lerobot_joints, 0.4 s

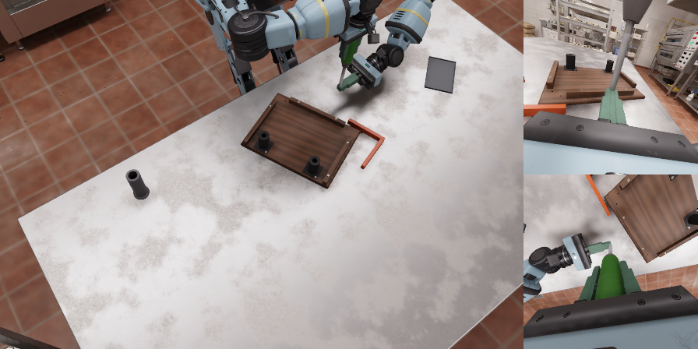R joints 127 16 -85 97 -80 97 -99, 460 -22 1002, -4 0 -100, 2 -100 0, 33. L joints 103 35 -117 97 -145 -34 30, 460 -13 842, 2 -100 -7, -100 -2 0, 0. Torso joints 388. Base. Camera 1085 -767 1961, -39 28 -88, 57 82 1
{"right_j1.pos": 126.7, "right_j2.pos": 16.5, "right_j3.pos": -84.5, "right_j4.pos": 97.0, "right_j5.pos": -79.6, "right_j6.pos": 97.0, "right_j7.pos": -99.4, "right_grip.pos": 30, "left_j1.pos": 103.3, "left_j2.pos": 35.2, "left_j3.pos": -116.6, "left_j4.pos": 96.5, "left_j5.pos": -145.2, "left_j6.pos": -33.6, "left_j7.pos": 30.1, "left_grip.pos": 0, "t1.pos": 388.1, "forward.pos": 0.0, "left.pos": 0.0, "turn_left.pos": 0.0}

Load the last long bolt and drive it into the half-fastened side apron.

{"right_j1.pos": 126.7, "right_j2.pos": 16.5, "right_j3.pos": -84.5, "right_j4.pos": 97.2, "right_j5.pos": -79.5, "right_j6.pos": 97.0, "right_j7.pos": -99.3, "right_grip.pos": 0, "left_j1.pos": 103.7, "left_j2.pos": 36.2, "left_j3.pos": -117.1, "left_j4.pos": 97.0, "left_j5.pos": -145.5, "left_j6.pos": -34.3, "left_j7.pos": 30.3, "left_grip.pos": 13, "t1.pos": 388.1, "forward.pos": 0.0, "left.pos": 0.0, "turn_left.pos": 0.0}
